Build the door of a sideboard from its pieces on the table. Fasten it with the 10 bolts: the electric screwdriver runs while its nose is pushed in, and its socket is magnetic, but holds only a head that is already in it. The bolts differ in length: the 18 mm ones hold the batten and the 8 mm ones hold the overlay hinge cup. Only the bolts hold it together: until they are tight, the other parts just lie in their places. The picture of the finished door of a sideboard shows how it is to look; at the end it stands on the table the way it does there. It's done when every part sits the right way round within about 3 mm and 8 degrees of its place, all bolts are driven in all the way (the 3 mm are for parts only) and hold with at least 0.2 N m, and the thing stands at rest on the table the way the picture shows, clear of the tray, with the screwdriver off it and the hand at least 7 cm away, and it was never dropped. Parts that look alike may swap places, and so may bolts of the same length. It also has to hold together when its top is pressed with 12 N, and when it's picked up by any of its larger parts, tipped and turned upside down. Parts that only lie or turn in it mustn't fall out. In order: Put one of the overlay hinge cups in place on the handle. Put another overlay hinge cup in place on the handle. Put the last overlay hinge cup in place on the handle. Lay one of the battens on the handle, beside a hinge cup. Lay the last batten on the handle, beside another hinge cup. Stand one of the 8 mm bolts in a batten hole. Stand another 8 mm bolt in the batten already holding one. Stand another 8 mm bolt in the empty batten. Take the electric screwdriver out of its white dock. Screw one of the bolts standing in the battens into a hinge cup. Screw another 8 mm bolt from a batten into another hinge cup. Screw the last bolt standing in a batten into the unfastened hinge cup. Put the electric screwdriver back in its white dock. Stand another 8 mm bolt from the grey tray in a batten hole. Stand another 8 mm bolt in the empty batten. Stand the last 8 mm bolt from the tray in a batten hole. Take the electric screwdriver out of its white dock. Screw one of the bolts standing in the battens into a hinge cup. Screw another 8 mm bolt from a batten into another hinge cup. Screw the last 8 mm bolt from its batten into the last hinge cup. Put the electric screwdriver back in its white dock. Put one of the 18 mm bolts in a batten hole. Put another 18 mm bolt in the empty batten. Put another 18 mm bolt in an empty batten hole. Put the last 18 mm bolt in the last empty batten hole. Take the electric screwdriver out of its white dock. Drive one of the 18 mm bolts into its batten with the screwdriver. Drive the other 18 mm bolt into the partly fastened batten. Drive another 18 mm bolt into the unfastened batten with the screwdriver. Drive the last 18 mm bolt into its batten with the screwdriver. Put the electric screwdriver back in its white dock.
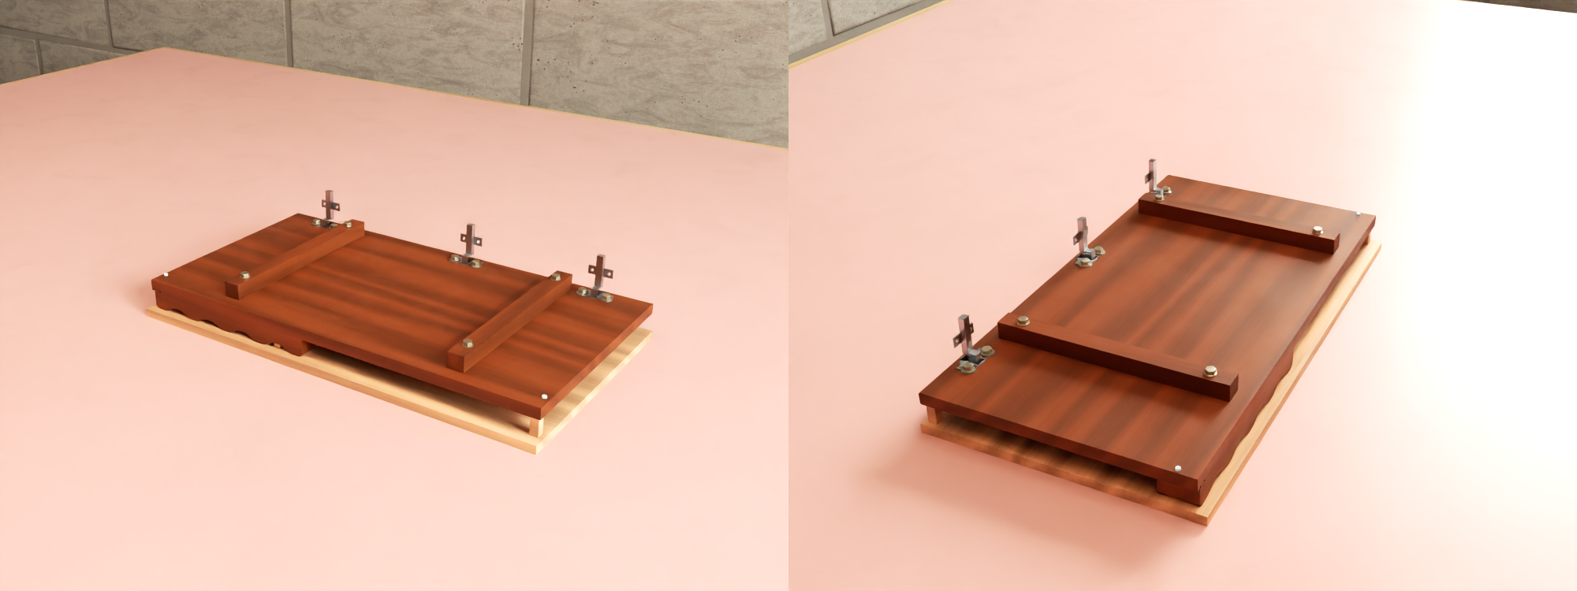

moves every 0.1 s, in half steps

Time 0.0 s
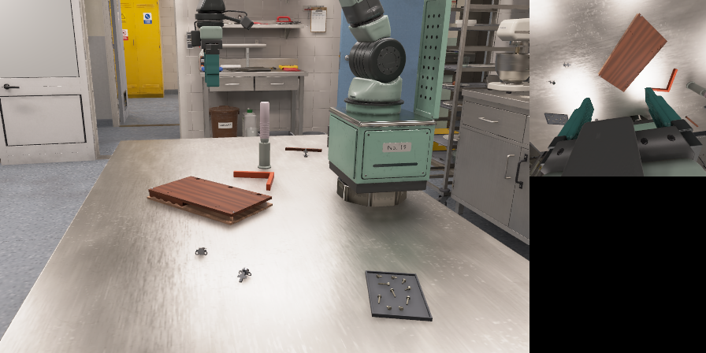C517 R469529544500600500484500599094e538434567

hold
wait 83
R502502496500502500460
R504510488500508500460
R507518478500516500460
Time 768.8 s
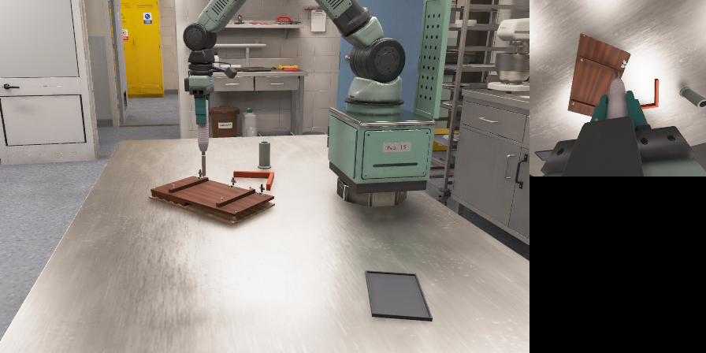C517 R458561584500600500508500600032e517448569

R500500500500494500500
hold
Re499498520
hold
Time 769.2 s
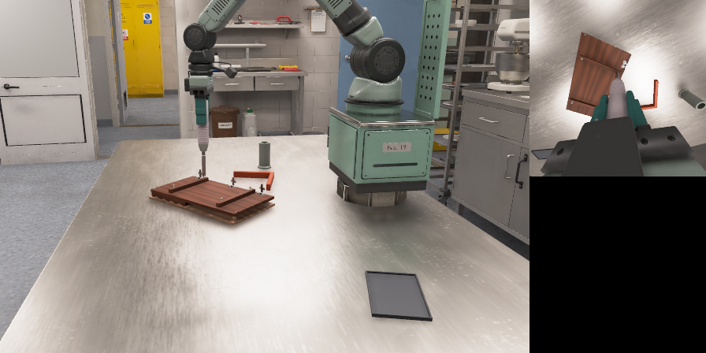C517 R458561584500600500508500600032e517448570

hold
R500500498500494500500
R500500500500462500500
R500500500500426500500
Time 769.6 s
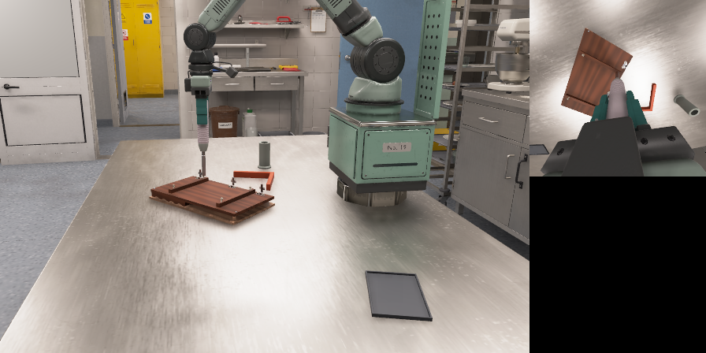C517 R458561584500600500490500600032e517447572

R500500500500408500500
R500500500500402500500
R500500500500402500500
R500498500500400500500
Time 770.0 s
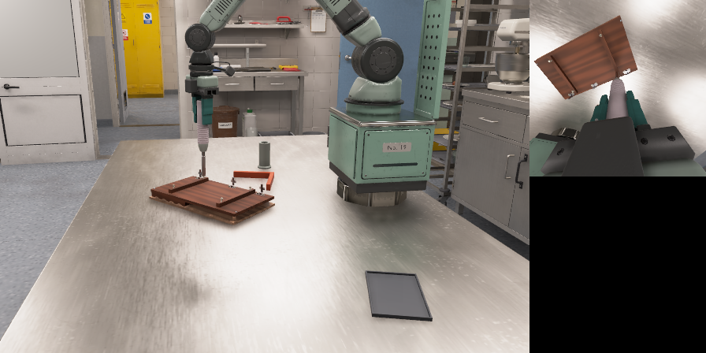C517 R457561584499600501429499570032e518447578

R500498500500424500500
R500500500500494500500
R500500498498562500500
R500500498498594500500
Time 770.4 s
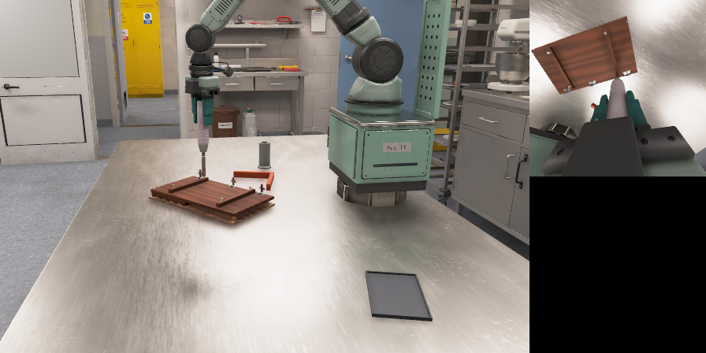C517 R457561584499600501434499575032e518447580

R500500498498600500500
R500500500498598500500
R500502500498598500500
R500502500498582500500
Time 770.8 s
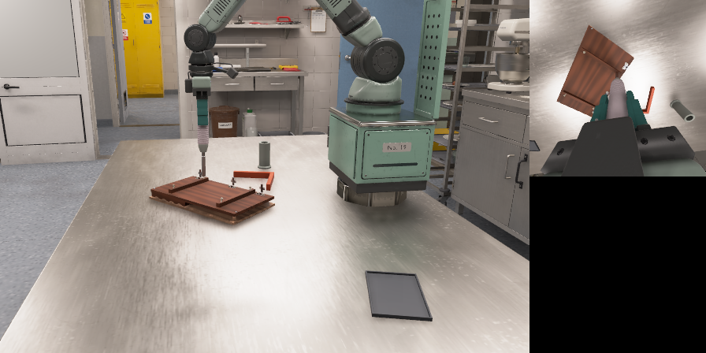C517 R458561584500600500496500600032e517447574

R500500498500544500500
hold
hold
hold
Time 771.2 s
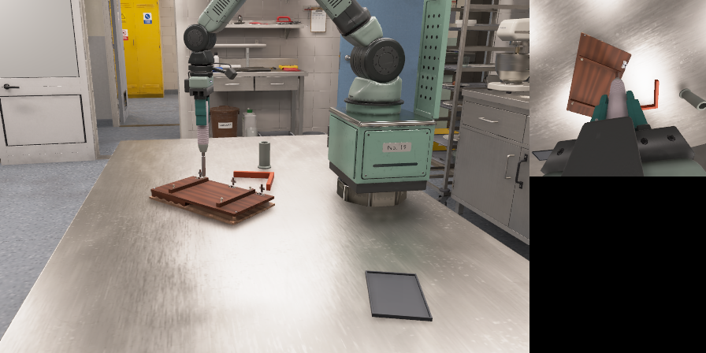C517 R458561584500600500508500600032e517448572

Re497500516
hold
hold
hold
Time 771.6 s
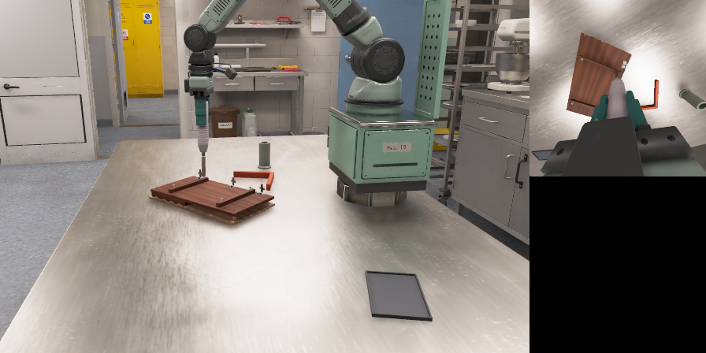C517 R458561584500600500508500600032e517447573

hold
hold
hold
R500504500
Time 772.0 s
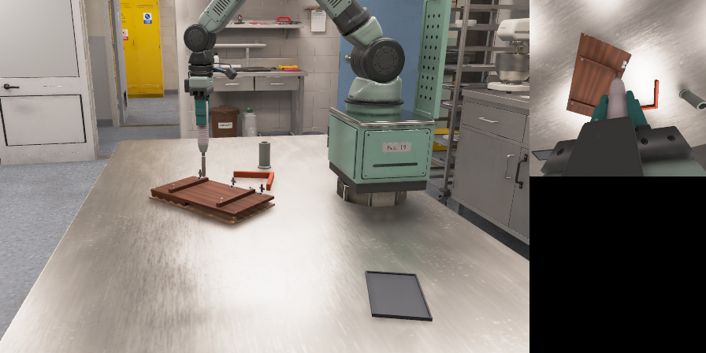C517 R458561584500600500508500600032e517447573

R500506502
R500506502
R500506502
hold
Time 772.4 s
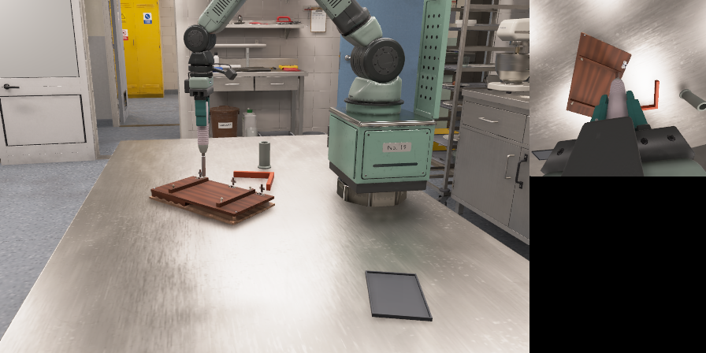C517 R457562584500600500508500600032e517448573

hold
hold
R500506500
hold
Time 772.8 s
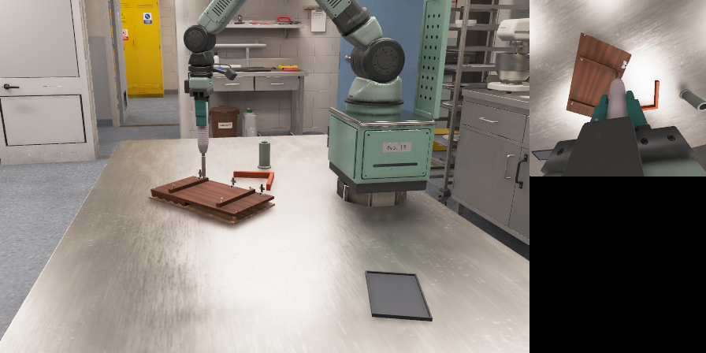C517 R457562584500600500508500600032e517448573

hold
hold
hold
hold
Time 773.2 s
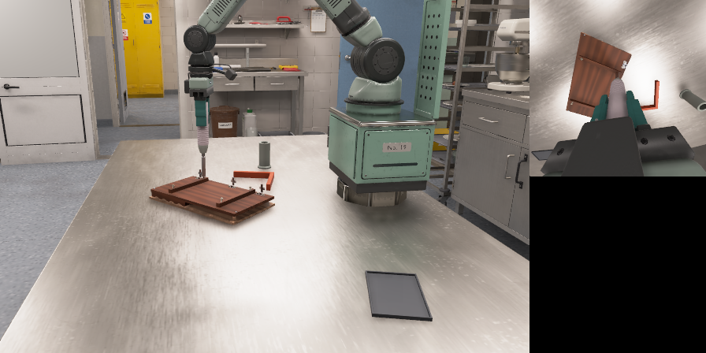C517 R457562584500600500508500600032e517448573

R500506500
hold
hold
hold
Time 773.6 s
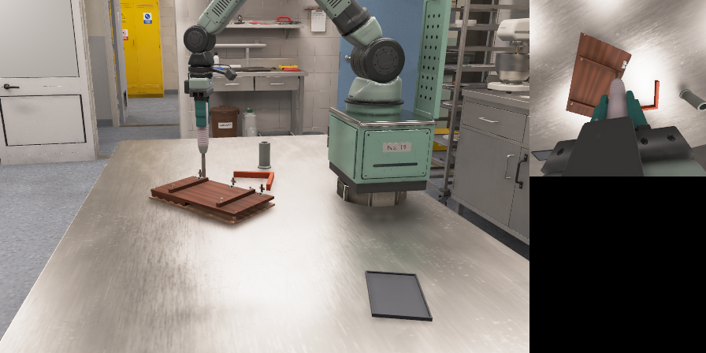C517 R457562584500600500508500600032e516448573

R500506502
hold
hold
hold
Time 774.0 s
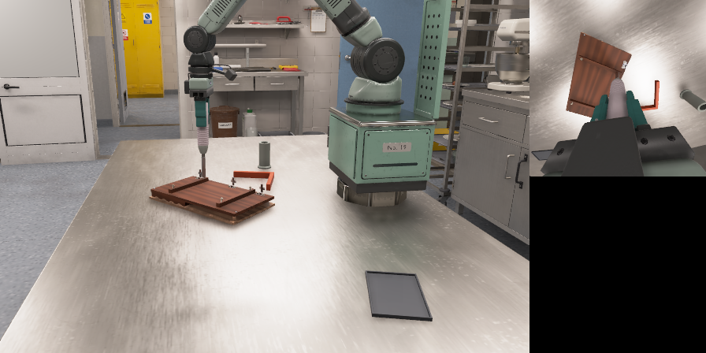C517 R457562584500600500508500600032e516448573

R500506500
hold
hold
hold
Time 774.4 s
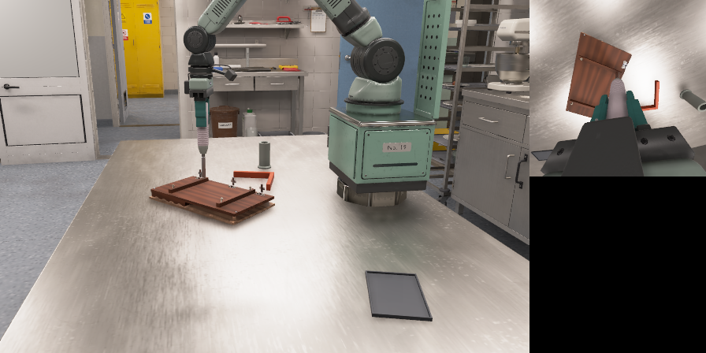C517 R457562584500600500508500600032e516448573

hold
R500506500
hold
hold
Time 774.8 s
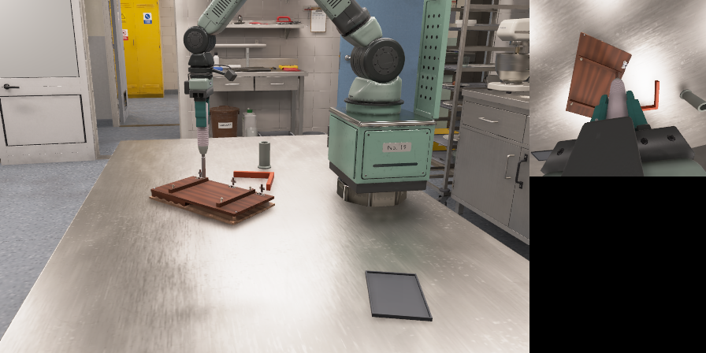C517 R457562584500600500508500600032e516448573

R502506502
hold
hold
R500506500
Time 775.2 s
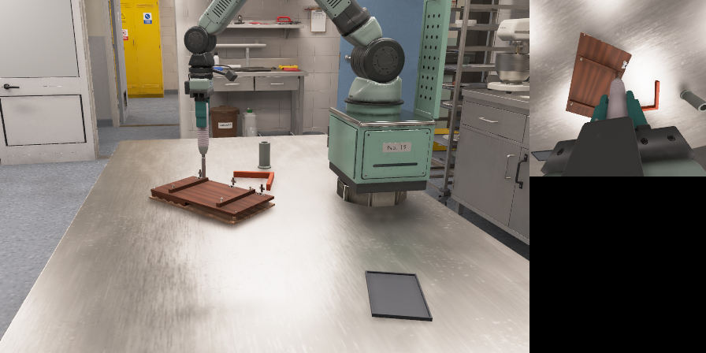C517 R458563584500600500508500600032e516448573

hold
hold
hold
hold
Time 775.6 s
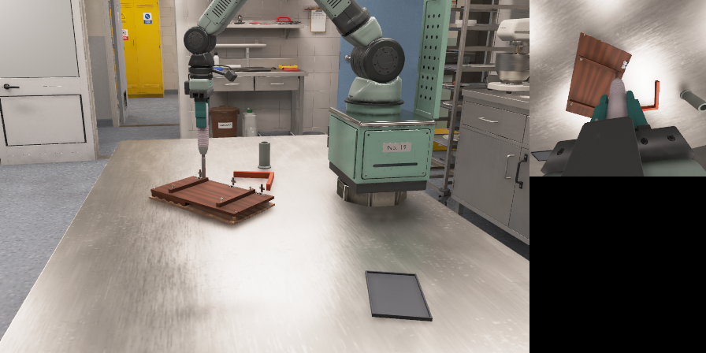C517 R457563584500600500508500600032e516448573

hold
R500506500
hold
hold
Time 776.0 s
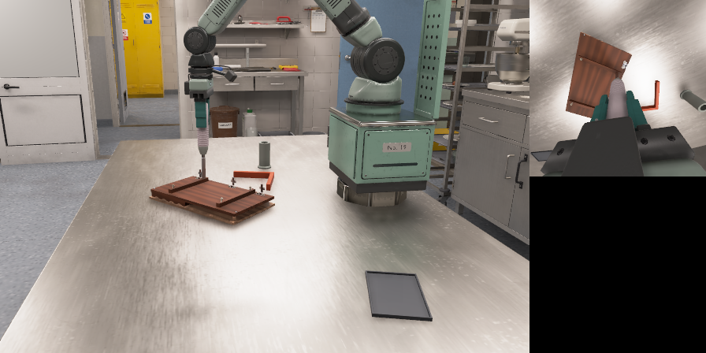C517 R457563584500600500508500600032e516448573

R500506502
hold
hold
R500506500
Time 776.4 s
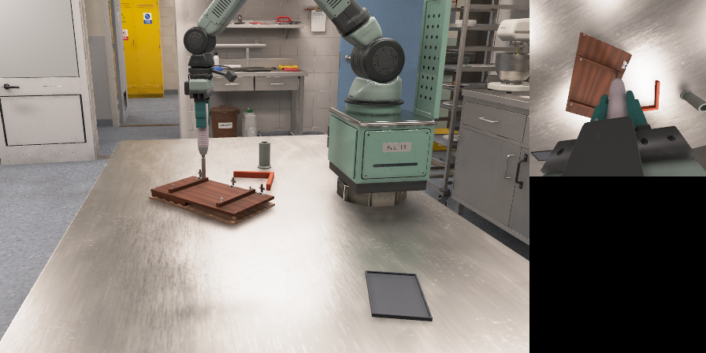C517 R457563584500600500508500600032e516448573

hold
hold
hold
hold
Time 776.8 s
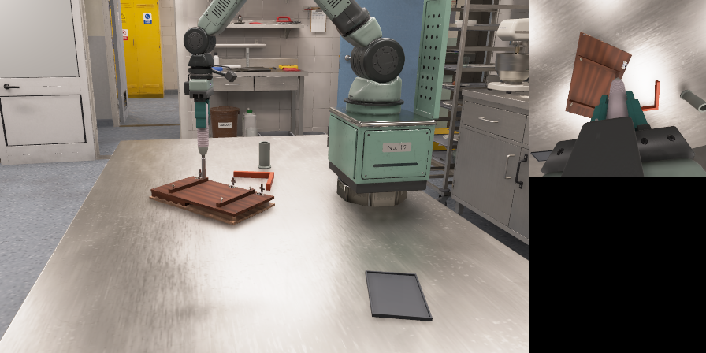C517 R457563584500600500508500600032e516448573

hold
R502508500
hold
R500506502
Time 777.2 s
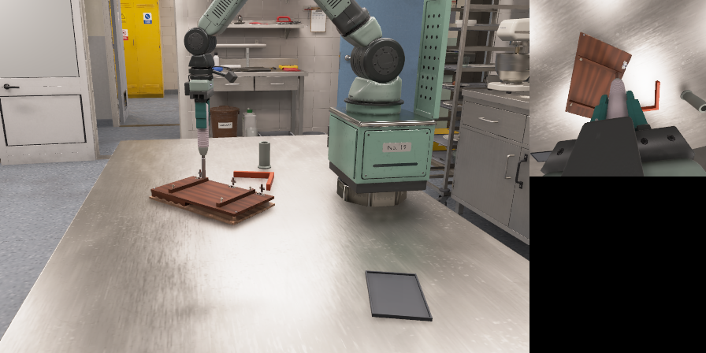C517 R458563584500600500507500600032e516448573

hold
hold
hold
hold
hold
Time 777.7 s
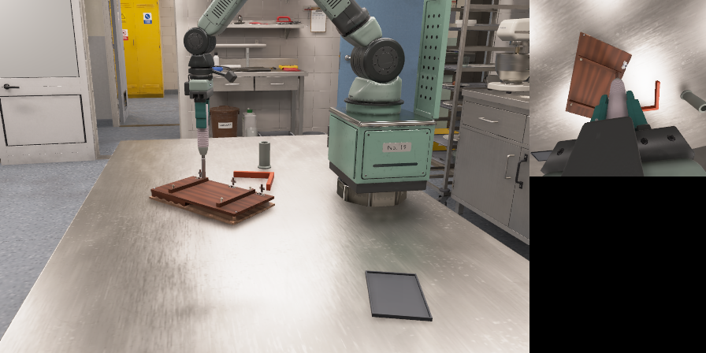C517 R457563584500600500508500600032e516448573

hold
hold
hold
hold
